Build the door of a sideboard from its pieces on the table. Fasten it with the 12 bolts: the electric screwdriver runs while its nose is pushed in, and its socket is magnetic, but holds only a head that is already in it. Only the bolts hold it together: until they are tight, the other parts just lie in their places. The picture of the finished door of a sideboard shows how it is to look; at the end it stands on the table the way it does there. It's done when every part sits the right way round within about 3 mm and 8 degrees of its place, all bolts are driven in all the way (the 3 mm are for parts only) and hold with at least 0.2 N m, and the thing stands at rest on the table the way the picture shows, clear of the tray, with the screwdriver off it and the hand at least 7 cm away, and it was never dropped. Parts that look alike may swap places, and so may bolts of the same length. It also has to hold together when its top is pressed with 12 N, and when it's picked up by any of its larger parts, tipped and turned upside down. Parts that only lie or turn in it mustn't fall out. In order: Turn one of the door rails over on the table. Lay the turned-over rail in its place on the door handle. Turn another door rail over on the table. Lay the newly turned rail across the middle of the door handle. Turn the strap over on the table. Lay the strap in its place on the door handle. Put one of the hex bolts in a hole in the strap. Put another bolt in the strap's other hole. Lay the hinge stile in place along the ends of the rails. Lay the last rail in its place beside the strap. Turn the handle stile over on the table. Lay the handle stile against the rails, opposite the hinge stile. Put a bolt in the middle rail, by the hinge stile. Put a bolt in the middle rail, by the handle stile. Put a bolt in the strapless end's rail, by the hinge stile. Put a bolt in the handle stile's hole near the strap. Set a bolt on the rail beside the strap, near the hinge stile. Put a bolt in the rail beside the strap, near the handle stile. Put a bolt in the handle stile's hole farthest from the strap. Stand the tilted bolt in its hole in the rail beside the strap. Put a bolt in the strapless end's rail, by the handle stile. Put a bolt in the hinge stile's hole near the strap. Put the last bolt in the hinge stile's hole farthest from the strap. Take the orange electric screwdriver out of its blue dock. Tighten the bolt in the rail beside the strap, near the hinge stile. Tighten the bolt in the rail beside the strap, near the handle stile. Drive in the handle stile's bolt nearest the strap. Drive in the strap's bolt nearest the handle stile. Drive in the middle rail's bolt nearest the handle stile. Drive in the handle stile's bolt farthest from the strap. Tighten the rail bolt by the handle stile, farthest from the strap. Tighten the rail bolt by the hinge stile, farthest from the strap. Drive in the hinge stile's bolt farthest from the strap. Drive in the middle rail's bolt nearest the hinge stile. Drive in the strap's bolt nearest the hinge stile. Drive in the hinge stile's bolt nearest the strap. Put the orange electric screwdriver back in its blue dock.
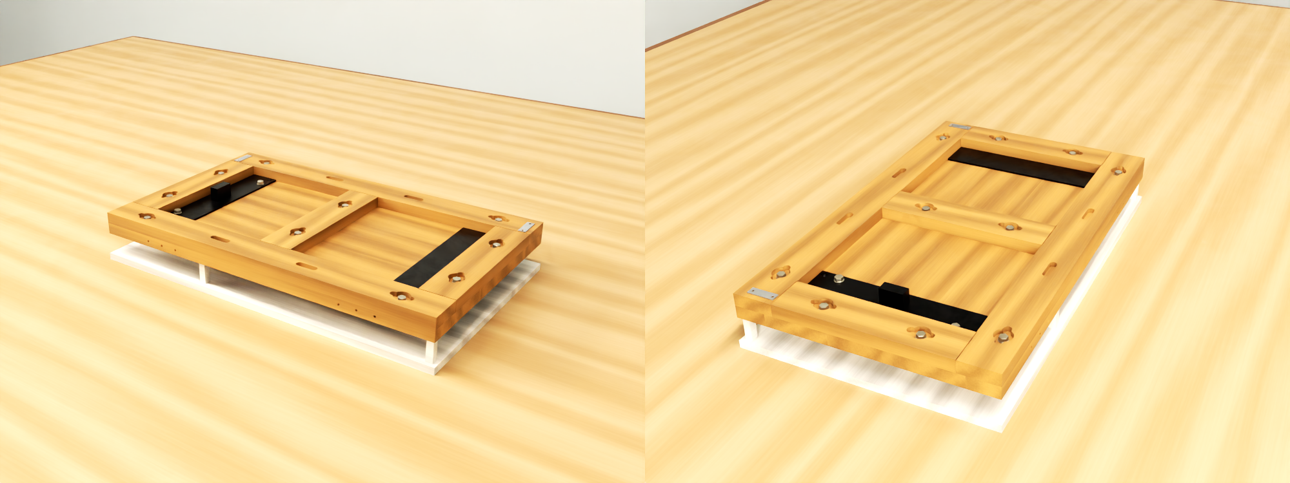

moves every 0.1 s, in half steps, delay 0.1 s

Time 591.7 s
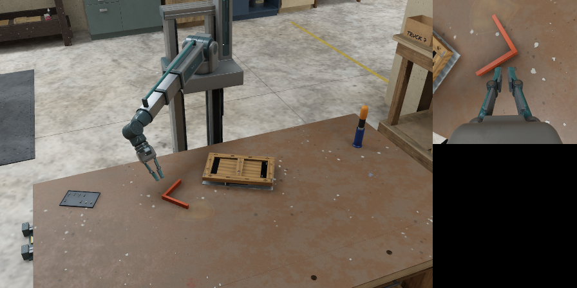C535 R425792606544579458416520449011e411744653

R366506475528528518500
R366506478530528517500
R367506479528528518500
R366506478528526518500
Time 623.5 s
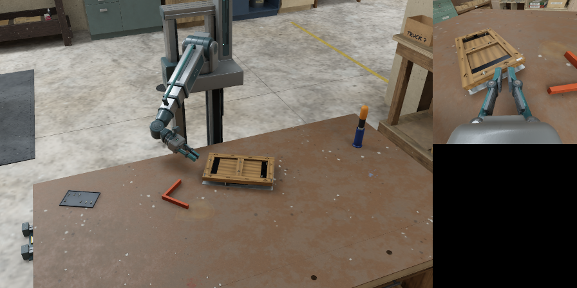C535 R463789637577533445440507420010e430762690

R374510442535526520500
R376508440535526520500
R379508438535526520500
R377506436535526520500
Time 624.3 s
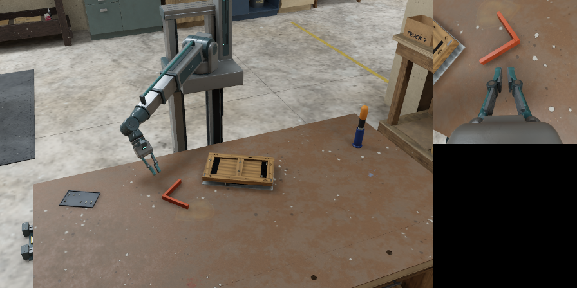C535 R421792616549571449417519447010e406748668

R377508436537526521500
R376506437537526521500
R376504437537526521500
R376506440535524520500
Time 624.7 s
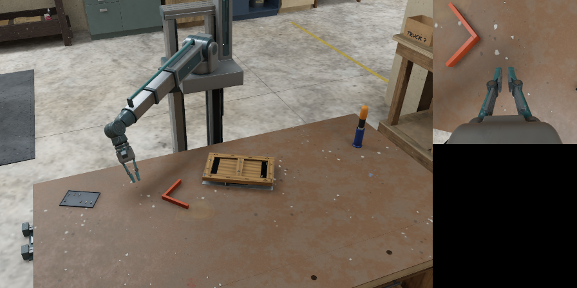C535 R400793605533585459408518464010e394742651

R378506443535524520500
R381508446535524520500
R379510448535524520500
R377508447535524520500
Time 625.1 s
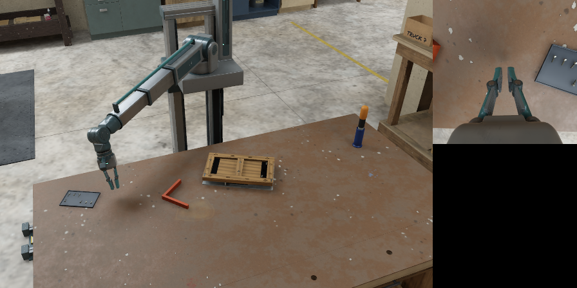C535 R377795594516596477402512483010e380738628

R374506447535524520500
R382508448534524518500
R396516452531520518500
R428528464522514513500
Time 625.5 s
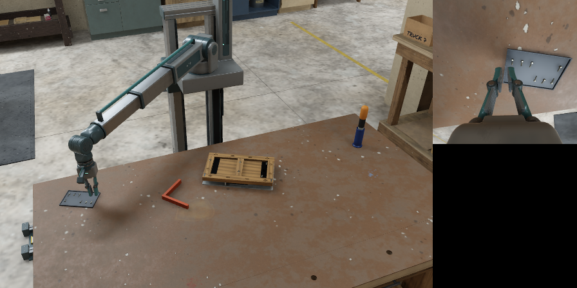C535 R359796586505600493400504496010e370737613

R456536479512508508500
R482530494
hold
hold
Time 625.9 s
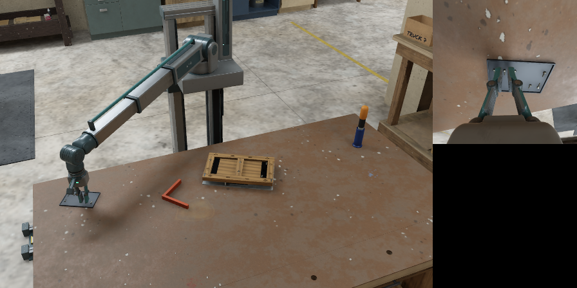C535 R352801582500600501400500502010e363742603

hold
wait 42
R500508500
R500516500
R500520500
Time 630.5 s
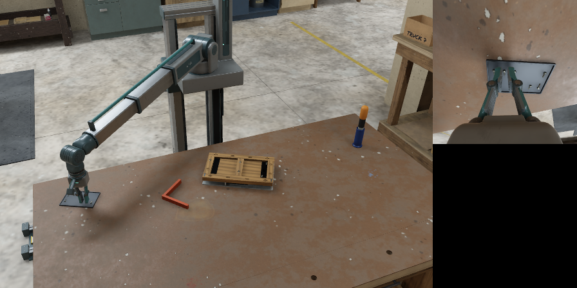C535 R352802582500600500400500502010e363743603

R500518500
R500514500
R500514500
hold
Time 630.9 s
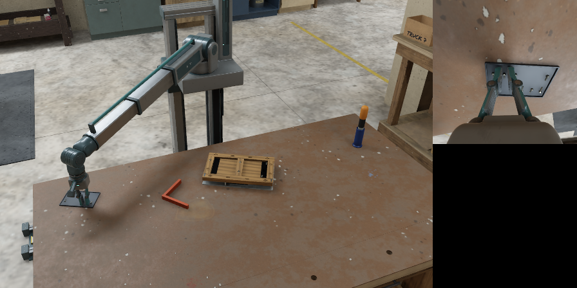C535 R352804582500600500400500502010e363745603

hold
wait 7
R500504500500498500495
hold
hold
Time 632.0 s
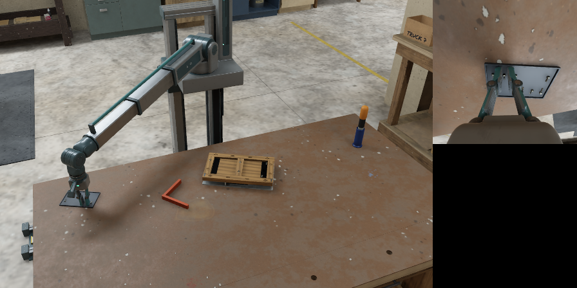C535 R352805582500600500400500501010e363746603

hold
R499498498
hold
R500498503
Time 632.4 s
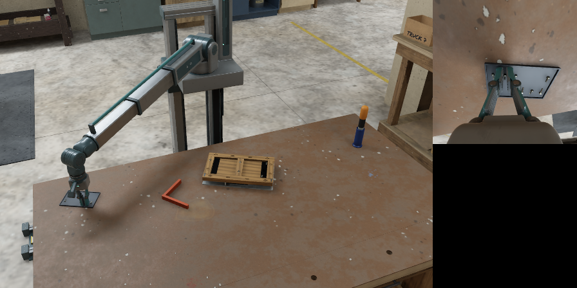C535 R352805582500600500400500501006e363746603

R501502510
R502500514500502500500
hold
R500500506500502500505
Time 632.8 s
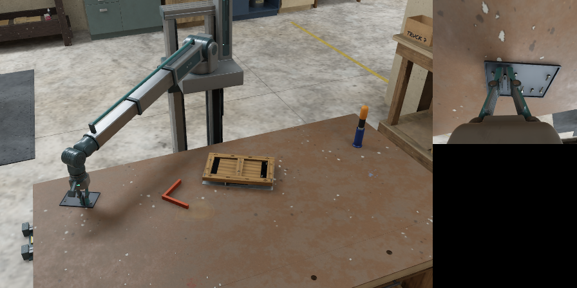C535 R352805583500600500400500501006e363746604

R500500500500500500500
R500500500
hold
R502500499
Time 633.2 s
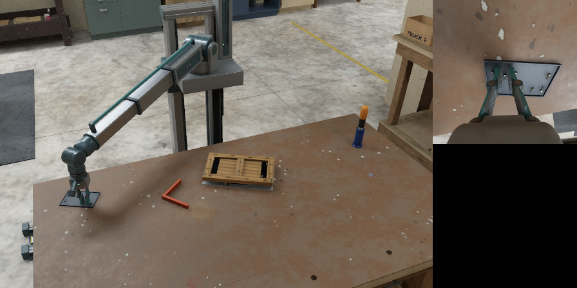C535 R352805584500600500400500501011e363746605

R500502494
R502504490
hold
hold
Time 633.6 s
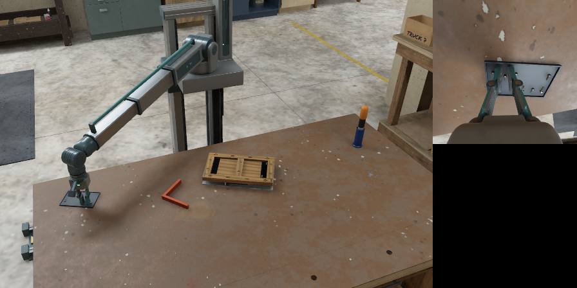C535 R352805583500600500400500501011e363746604

hold
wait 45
R502504499500498500494
R502504499500498500494
R502504499500500500494
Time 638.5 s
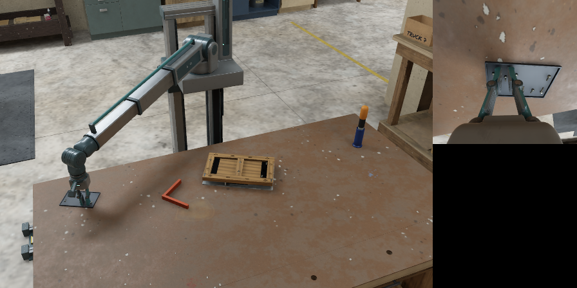C535 R352805582500600500400500501006e364746604

R500504500500500500493
R500498500
hold
hold
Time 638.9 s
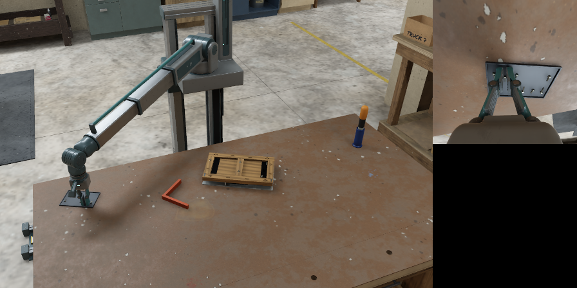C535 R352805582500600500400500501006e364746604

R500504500
hold
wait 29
R500494500
R502474499
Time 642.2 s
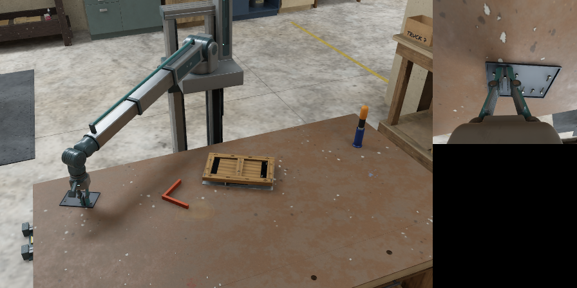C535 R352805582500600500400500501006e364746604

R517458501497496497500
R554456504494488490500
R592470509487478482500
R620486511483472477500
